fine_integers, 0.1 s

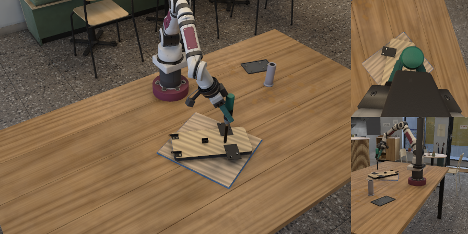R 464 -55 202, 18 47 -87, 94 -35 0, 30. Camera 1183 -754 1045, -63 42 -65, 55 83 0
46418,-5500,20154,-22827,-15825,-6130,2972

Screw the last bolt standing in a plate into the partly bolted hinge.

44935,-10469,19920,-22798,-15932,-6014,34
